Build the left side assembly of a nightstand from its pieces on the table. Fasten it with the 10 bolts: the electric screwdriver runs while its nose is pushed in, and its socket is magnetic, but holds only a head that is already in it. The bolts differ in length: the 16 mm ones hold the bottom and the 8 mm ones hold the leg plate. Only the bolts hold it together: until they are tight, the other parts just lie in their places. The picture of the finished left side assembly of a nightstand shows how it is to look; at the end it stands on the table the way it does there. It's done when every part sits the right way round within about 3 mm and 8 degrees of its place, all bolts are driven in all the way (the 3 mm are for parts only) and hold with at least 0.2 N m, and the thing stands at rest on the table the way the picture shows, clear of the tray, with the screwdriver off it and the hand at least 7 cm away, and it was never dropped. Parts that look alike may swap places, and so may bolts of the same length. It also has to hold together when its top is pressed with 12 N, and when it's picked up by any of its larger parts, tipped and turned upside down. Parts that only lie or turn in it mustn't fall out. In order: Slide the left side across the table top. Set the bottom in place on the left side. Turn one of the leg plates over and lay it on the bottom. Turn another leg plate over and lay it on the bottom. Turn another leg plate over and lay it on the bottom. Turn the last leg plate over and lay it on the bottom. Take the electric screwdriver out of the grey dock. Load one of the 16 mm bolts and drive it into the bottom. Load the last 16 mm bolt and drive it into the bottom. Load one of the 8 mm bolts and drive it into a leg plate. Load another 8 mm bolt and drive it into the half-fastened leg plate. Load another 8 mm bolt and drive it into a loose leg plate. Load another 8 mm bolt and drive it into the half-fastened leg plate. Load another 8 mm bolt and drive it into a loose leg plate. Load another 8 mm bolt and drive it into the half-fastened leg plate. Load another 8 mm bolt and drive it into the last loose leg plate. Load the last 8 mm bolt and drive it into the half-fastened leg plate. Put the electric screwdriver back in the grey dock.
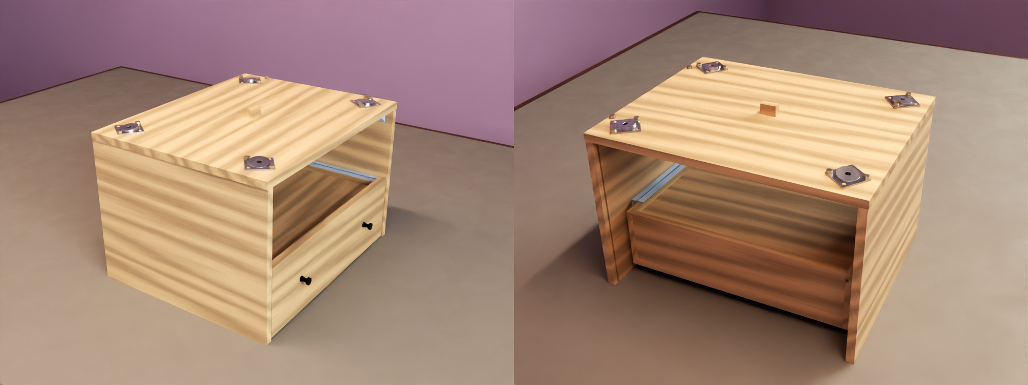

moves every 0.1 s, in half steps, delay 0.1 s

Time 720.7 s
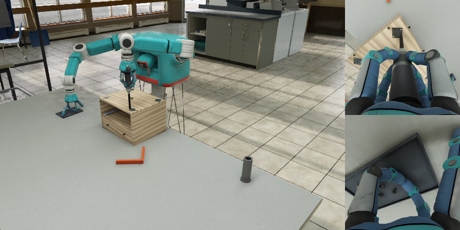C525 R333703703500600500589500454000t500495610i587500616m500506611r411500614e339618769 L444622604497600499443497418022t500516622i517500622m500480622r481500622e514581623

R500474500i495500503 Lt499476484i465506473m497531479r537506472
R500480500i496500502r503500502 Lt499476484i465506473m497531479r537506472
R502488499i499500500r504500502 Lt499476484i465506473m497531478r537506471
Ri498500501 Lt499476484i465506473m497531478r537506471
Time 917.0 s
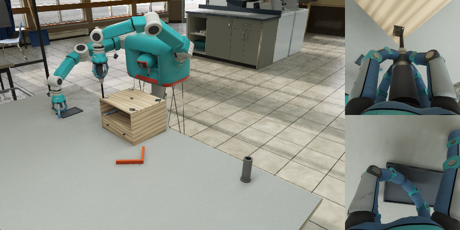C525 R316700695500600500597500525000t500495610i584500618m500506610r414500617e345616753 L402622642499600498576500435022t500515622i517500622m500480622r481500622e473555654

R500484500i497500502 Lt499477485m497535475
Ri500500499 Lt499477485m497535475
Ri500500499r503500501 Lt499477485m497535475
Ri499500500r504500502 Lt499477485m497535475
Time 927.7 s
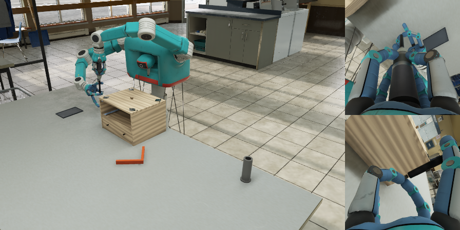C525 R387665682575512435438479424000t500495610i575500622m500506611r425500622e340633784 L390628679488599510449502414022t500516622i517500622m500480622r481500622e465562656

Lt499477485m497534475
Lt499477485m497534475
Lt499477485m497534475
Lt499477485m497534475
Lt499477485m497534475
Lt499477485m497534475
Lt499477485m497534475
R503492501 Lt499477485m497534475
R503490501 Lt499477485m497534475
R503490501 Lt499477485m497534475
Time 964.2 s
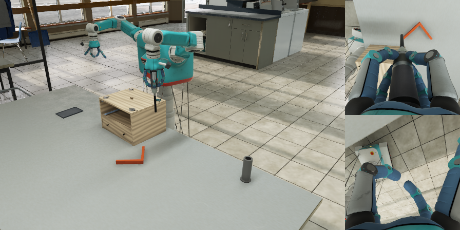C525 R353639812500600500541500591012t500487611i596500608m500513611r410500614e398583875 L479609569501600501506501400022t500516622i517500622m500481622r481500622e522571621

R511498531500506500500 L465496514500506500500t499477484m497534476 B482487390
R510498528 L466494516t499477484m497534476 B483486387
R509496522500504500500 L478494514500502500500t499477484m497534476 B484484387
R507496516 L487496510500502500500m497534476 B484482385
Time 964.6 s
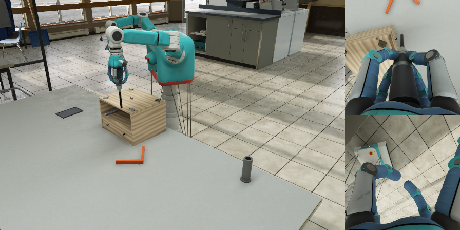C525 R384639852500600500566500575012t500487611i596500608m500513611r410500614e443580895 L432609583500600500476501403021t500516622i517500622m500481622r481500622e493570618

R504496512 L492496510m497534476 B483481384
R504498509 L497496510m497533476 B483479386
R501498506 L505496507m497533476 B483477389
R496496503 L510496503m497533476 B483475391
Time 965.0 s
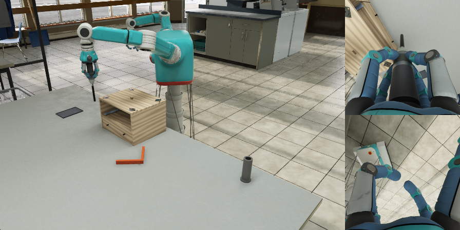C525 R419639878500600500583500555012t500487611i596500608m500513611r410500614e487579902 L396609606501600500452501412021t500516622i517500622m500481622r481500622e464570622

R494496504500498500500 L510494501m497533476 B483473393
R494498502 L512494498500498500500m497533476 B484472396
R492498502502498500500 L514496497m497533476 B484470399
R490496501502496500500 L515496493500496500500m497533476 B485468404
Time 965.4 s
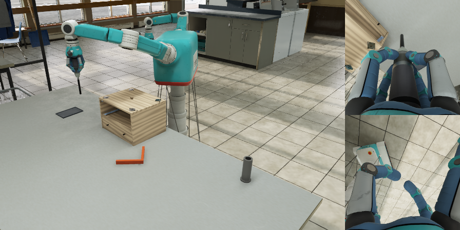C525 R453639892500600500593500536012t500487611i596500608m500513611r410500614e525579899 L372609631501600500434501425021t500515622i517500622m500481622r481500622e442570630

R488496500500496500500 L519496489m497533476 B485467409
R484498501500496500500 L520496486500496502500m497533476 B486465414
R482498500500496500500 L520496483500496502500m497533476 B487464419
R479496500500496500500 L519494480500494500500m497533476 B488462426
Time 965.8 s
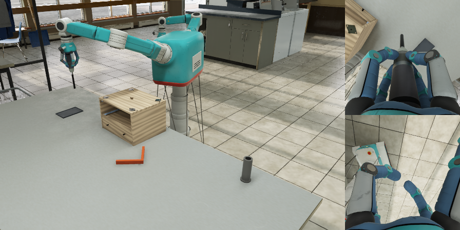C525 R480639897500600500598500521012t500487611i596500608m500513611r410500614e552581892 L358609653500600500423500437021t500515622i517500622m500481622r481500622e427571638

R476498497500494500500 L523496473499494498500m497533476 B489461434
R473498497500494500500 L525496469500494500500m497533476 B490459441
R467498499500492500500 L527494465500494500500m497533476 B492458454
R458498499500490500500e462512517 L531494453500492500500m497533476 B493457466
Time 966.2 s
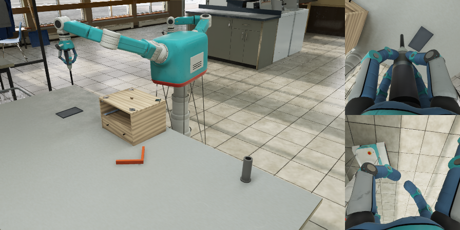C525 R497639898500600500599500511012t500487611i596500608m500513611r410500614e568584886 L351609667500600500417500444021t500515622i517500622m500481622r481500622e417573644

R452496497500490500500 L534496446500490500500t499477485i464501472m497533476 B494455480
R444496495500490500500 L539498435500488500500i464501472m497533476
R453494493501490502500 L537496442502490499500i464501472m497533476r537501470
R464496497501492502500 L528494460500492500500i464501472m497533476r537501470
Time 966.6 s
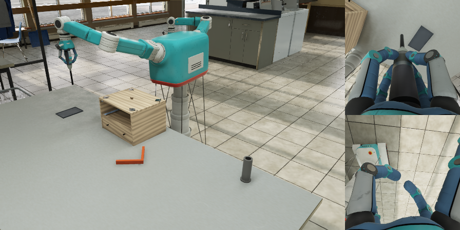C525 R496639898501600500599499512012t500487611i596500608m500513611r410500614e568587886 L352609666500600500417500444021t500515622i517500622m500481622r481500622e417577642

R474498498500494500500 L521494471500494500500t499477485m497533477r537501470
R483498498 L515496481500496500500i464501472m497533476r537501470
R493498499500498500500 L508496489i464501472m497533476r537501470
Li464501472m497533476r537501470
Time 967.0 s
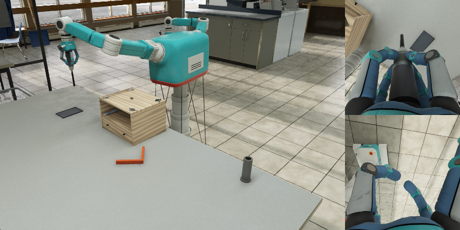C525 R490639898500600500599500516012t500487611i596500608m500513611r410500614e562590888 L356609660500600500420500440021t500515622i517500622m500481622r481500622e421579638

R502496499 Li464501472m497533476r537501470
R505496497 L501494502i464501472m497533476r537501470
R506496499 L500496504i464501472m497533476r537501470
R500498500 L502496499i464501472m497533476r537501470 B500500500
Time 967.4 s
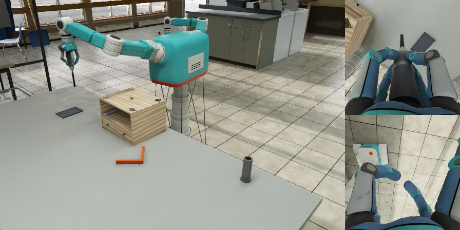C525 R489638898500600500599500517012t500487611i596500608m500513611r410500614e561590888 L357609659500600500420500440021t500515622i517500622m500481622r481500622e422579637

Li464501472m497533476r537501470
R497498499 L498498496i464501472m497533476r537501470
R518496500500502500500 L496494513500502500500i464501472m497533476r537501470
R521494501 Li464501472m497533476r537501470
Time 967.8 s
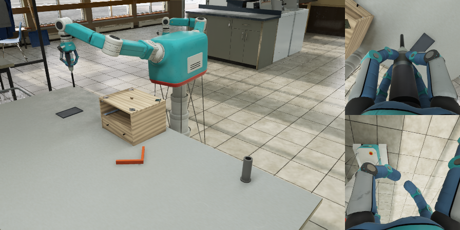C525 R486639898501600500598499518012t500487611i596500608m500513611r410500614e559590889 L356610658500600500421500439021t500515622i517500622m500481622r481500622e422579637

R503496501 L503496501i464501472m497533476r537501470
R490498498 L503498494i464501472m497533476r537501470
R493498499500498500500 L505496493t499477485i464501473m497533477r537501470
Li464501472m497533476r537501470
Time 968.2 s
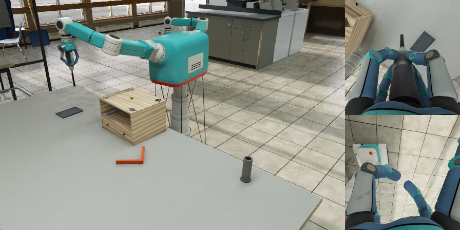C525 R489639898501600500599499516012t500487611i596500608m500513611r410500614e561589888 L356609659501600500420501440021t500515622i517500622m500481622r481500622e422579638

R502496499 L506494494t499477485i464501473m497533477r537501470
R499496498 L503494496500498500500t499477485i464501473m497533477r537501470
Lt499477485i464501473m497533477r537501470
R500496500 Lt499477485i464501473m497533477r537501470
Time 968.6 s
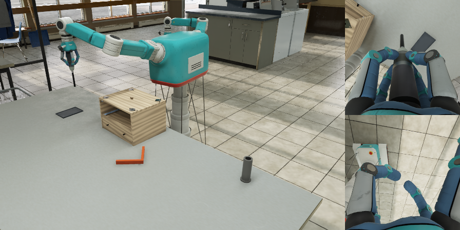C525 R489639898501600500599499517012t500487611i596500608m500513611r410500614e561590888 L357609658500600500420500440021t500515622i517500622m500481622r481500622e422579637

Lt499477485i464501473m497533477r537501470
Lt499477485i464501473m497533477r537501470
Lt499477485i464501473m497533477r537501470
Lt499477485i464501473m497533477r537501470
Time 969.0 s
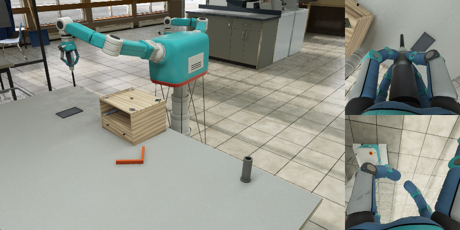C525 R489638898501600500599499517012t500487611i596500608m500513611r410500614e561590888 L357609659501600500420500440021t500515622i517500622m500481622r481500622e422579637

Lt499477485i464501473m497533477r537501470
Lt499477485i464501473m497533477r537501470
Lt499477485i464501473m497533477r537501470
Lt499477485i464501473m497533477r537501470
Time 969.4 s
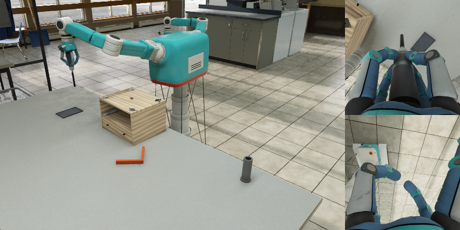C525 R489638898501600500599500517012t500487611i596500608m500513611r410500614e561590888 L357609659501600500420500440021t500515622i517500622m500481622r481500622e422579637

Lt499477485i464501473m497533477r537501470
L504494498t499477485i464501473m497533477r537501470
Lt499477485i464501473m497533477r537501470
L502496499t499477485i464501473m497533477r537501470
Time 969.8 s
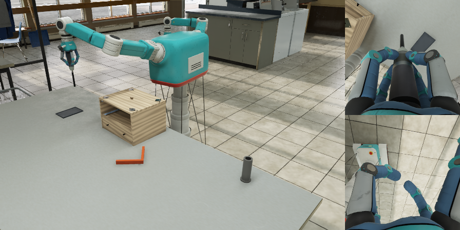C525 R489638898501600500599499517012t500487611i596500608m500513611r410500614e561590888 L357609659501600500420500440021t500515622i517500622m500481622r481500622e422579637

Lt499477485i464501473m497533477r537501470
Lt499477485i464501473m497533477r537501470
Lt499477485i464501473m497533477r537501470
Lt499477485i464501473m497533477r537501470
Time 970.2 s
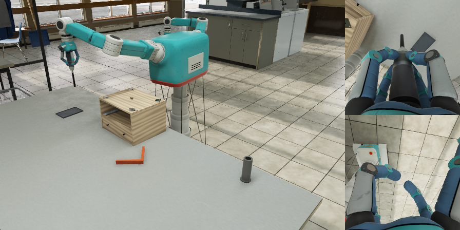C525 R489638898501600500599499517012t500487611i596500608m500513611r410500614e561590888 L357609658500600500420500440021t500515622i517500622m500481622r481500622e422579637

Lt499477485i464501473m497533477r537501470
Lt499477485i464501473m497533477r537501470
R500498500 L502494499t499477485i464501473m497533477r537501470 B498499502
R495498498500498500500 L507494492t499477485i464501473m497533477r537501470 B491499509
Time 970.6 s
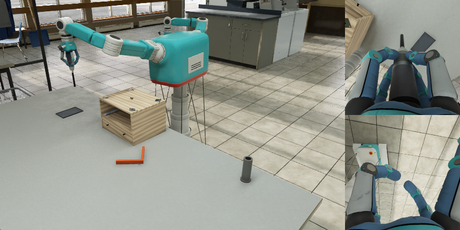C525 R489638898501600500599499517012t500487611i596500608m500513611r410500614e561590888 L357609658501600500420500440021t500515622i517500622m500481622r481500622e422579637

R481496494500496500500 L518494475501496502500t499477485i464501473m497533477r537501470 B478499522
R468492485501492502500 L534494451501492502500t499477485i464501473m497533477r537501470 B465499532
R464492480501492502500 L538494444501492502500t499477485i464501473m497533477r537501470 B455500539
R458496479501492502500 L532494449500492500500t499477485i464501473m497533477r537501470 B447501550
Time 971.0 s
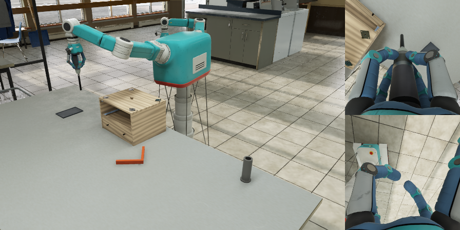C525 R483639893501600499597499524012t500487611i596500608m500513611r410500614e555591887 L370609644500600500425500434021t500515622i517500622m500481622r481500622e442581625

R452500479500492500500 L529496451500490500500t499477485i464501473m497533477r537501470 B441501561
R454498475500490500500 L537496450500490500500t499477484i464501472m497533477r537501469 B440501569
R465496476500492500500 L539496458500492500500t499477485i464501472m497533477r537501470 B442503570
R479498485500496500500 L519494480t499477485i464501472m497533477r537501470 B447504568
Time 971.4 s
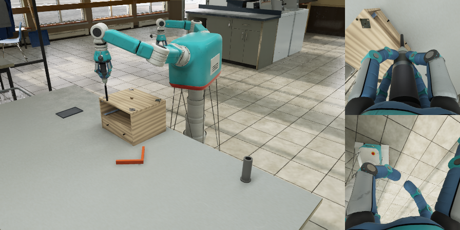C525 R476638867500600500589500546012t500487611i596500608m500513611r410500614e546593880 L422609599500600500442500418021t500515622i517500622m500481622r481500622e488584602

R489500497 L503494495i464501472m497533477r537501470 B455503568
R501498504 L495496505t499477484i464501472m497533477r537501469 B466503560
R516498517500504500500 L479496520500504500500t499477484i464501472m497533477r537501470 B478504548
R531500529500508500500 L457496535500508500500i464501472m497533477r537501470
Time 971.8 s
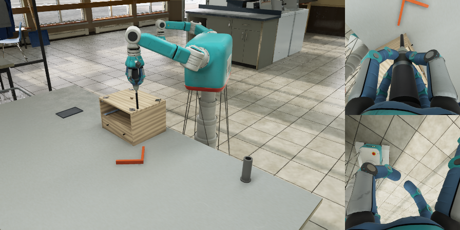C525 R477638850500600500582500557012t500487611i596500608m500513611r410500614e545594871 L460609577500600500454500411021t500515622i517500622m500481622r481500622e524585589

R541500537500510500500 L444496544500510498500t499477485i464502472m497533477r537501470
R547500541500512500500 L437496548500510498500i464502472m497533477r537501469
R550496535500510500500 L448494544500510500500i464502472m497533477r537501470
R543494522500508500500 L467494530500508502500t499477484i464502472m497533477r537502470
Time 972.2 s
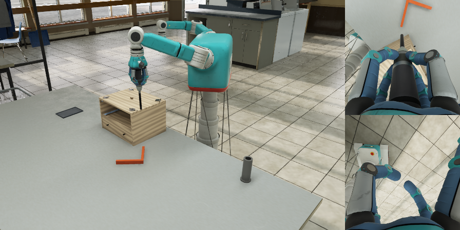C525 R479639850500600500582500557012t500487611i596500608m500513611r410500614e549592873 L461609578501600500453501412021t500515622i517500622m500481622r481500622e527581588

R523496512 L480496516500506502500t499477484i464502472m497533477r537502470
R511500507500502500500 L487496509i464502472m497533477r537502469
R506498503500502500500 L494494505i464502472m497533477r537502469
L500494502i464502472m497533477r537502470
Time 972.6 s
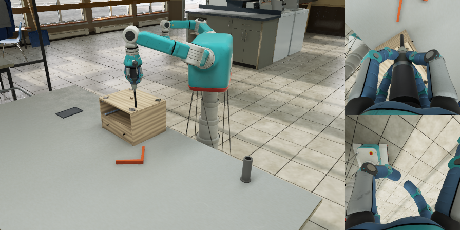C525 R486639855500600500585500553012t500487611i596500608m500513611r410500614e555590874 L454609583500600500449500414021t500515622i517500622m500481622r481500622e522579589

R504494500 Li464502472m497533477r537502470
R500498500 L502496500i464502472m497533477r537502470 B500500500
Li464502472m497532477r537502470
Li464502472m497532477r537502470
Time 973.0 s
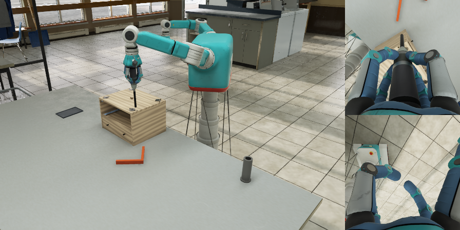C525 R486639855500600500585500553012t500487611i596500608m500513611r410500614e556590874 L454609584500600500449500414021t500515622i517500622m500481622r481500622e523579589

Li464502472m497532477r537502470
Li464502472m497532477r537502470
Li464502472m497532477r537502470
Li464502472m497532477r537502470
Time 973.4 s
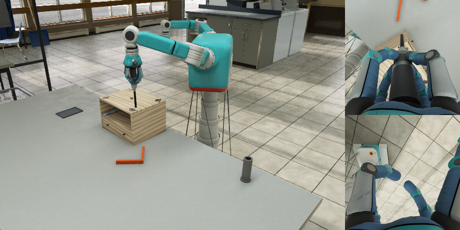C525 R486639855500600500585500553012t500487611i596500608m500513611r410500614e556590874 L454609584500600500449500414021t500515622i517500622m500481622r481500622e523579589

Li464502472m497532477r537502470
Li464502472m497532477r537502470
Li464502472m497532477r537502470
Li464502472m497532477r537502470
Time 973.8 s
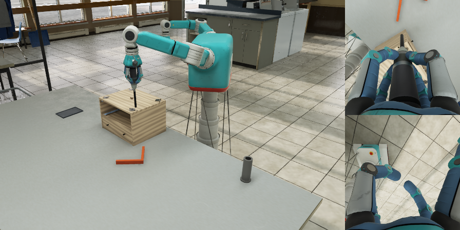C525 R486639855500600500585500553012t500487611i596500608m500513611r410500614e555590874 L454609584500600500449500414021t500515622i517500622m500481622r481500622e522579589

Li464502472m497532477r537502470
Li464502472m497532477r537502470
Li464502472m497532477r537502470
Li464502472m497532477r537502470
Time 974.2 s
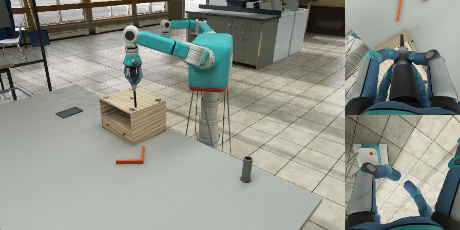C525 R486639855500600500585500553012t500487611i596500608m500513611r410500614e555590874 L454609584500600500449500414021t500515622i517500622m500481622r481500622e522579589

Li464502472m497532477r537502470
Li464502472m497532477r537502470
Lt499477485i464502473m497532478r537502470
Lt499477485i464502473m497532478r537502470
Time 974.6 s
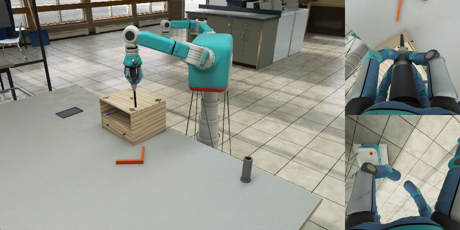C525 R486639855500600500585500553012t500487611i596500608m500513611r410500614e555590874 L454609584500600500449500414021t500515622i517500622m500481622r481500622e522579589

Li464502473m497532478r537502470
Li464502473m497532478r537502470
Li464502473m497532478r537502470
Li464502473m497532478r537502470
